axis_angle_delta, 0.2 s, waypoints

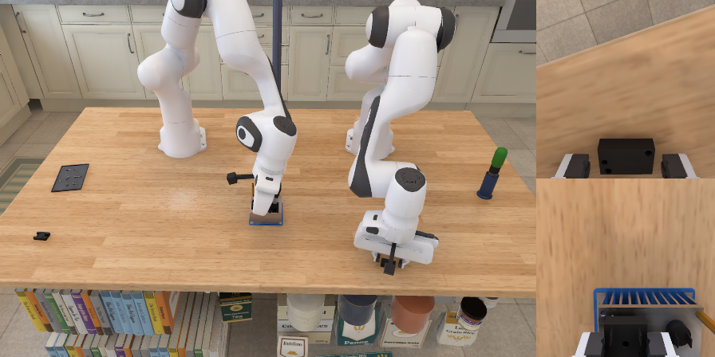R 450 -53 64, 0 -28 -96, -100 0 0, 28. L 636 313 23, 0 0 -100, -31 -95 0, 51. Camera 1416 6 894, -79 -2 -61, -2 100 0

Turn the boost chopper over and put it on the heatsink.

right position: 0.0 0.1 -0.4; gripper: 1.8
left position: -0.1 -0.1 -0.7
